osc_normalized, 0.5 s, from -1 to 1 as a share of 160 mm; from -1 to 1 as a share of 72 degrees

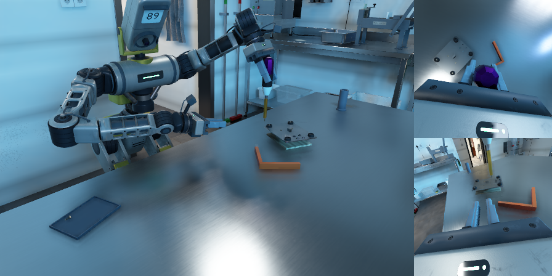R 457 50 113, 27 95 -18, 96 -27 2, 16. L 546 193 264, 50 8 -86, 16 -99 0, 32. Base. Camera 1217 -691 521, -68 61 -40, 67 75 0

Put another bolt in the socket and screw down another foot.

[0.000, 0.000, 0.000, 0.000, 0.000, 0.000, 0.71, 0.381, 0.570, -0.147, 0.004, 0.001, -0.031, 0.59, 0.000, 0.000, 0.000]
